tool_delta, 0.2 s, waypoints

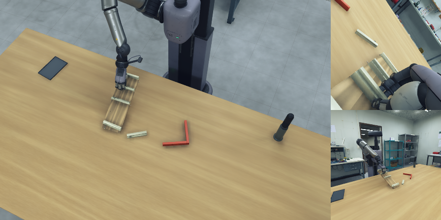R -227 1442 1048, 1 100 1, -24 1 -97, 8, tips 12 28 105, 17 49 105, 4 48 106, -11 47 103. Base. Camera 1552, -1 85 53, 100 1 0

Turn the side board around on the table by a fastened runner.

R501499498499500525492t502512496i500494498m500497499r500496498 B500500500
